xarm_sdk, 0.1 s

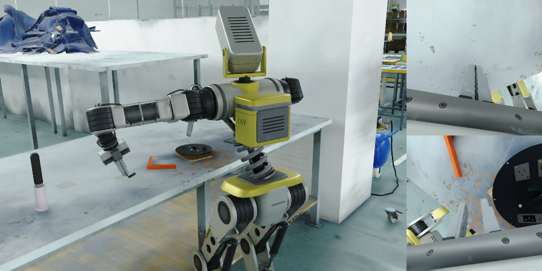R 491 -1 133, -28 39 -88, 76 -46 -45, 24. L 339 375 69, -3 -36 -93, -4 -93 36, 2. Base. Camera -1167 860 649, 84 -47 -27, -50 -87 -3
right.set_servo_cartesian([491.1, -1.4, 133.2, -152.8, -9.8, 53.8])
right.set_gripper_position(183)
left.set_servo_cartesian([339.3, 374.8, 68.8, 158.6, 0.6, -2.9])
left.set_gripper_position(15)
base.move(0.0, 0.0, 0.0)

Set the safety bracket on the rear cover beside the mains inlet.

right.set_servo_cartesian([485.3, 19.1, 144.5, -144.5, -0.2, 35.6])
left.set_servo_cartesian([363.4, 328.1, 75.4, 153.2, 2.4, 0.9])
left.set_gripper_position(2)
